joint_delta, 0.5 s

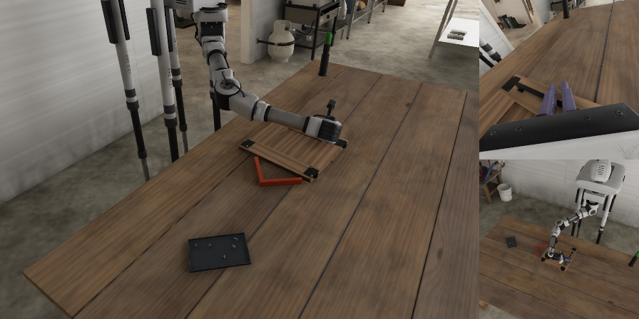R joints 49 72 -87 61 -45 103 -103, 747 -23 40, -45 78 -43, 87 50 0, 11. Torso joints 569. Base. Camera 1092 -1067 672, -44 66 -60, 83 56 0

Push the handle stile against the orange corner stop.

R499501499489497507493501 B502478500
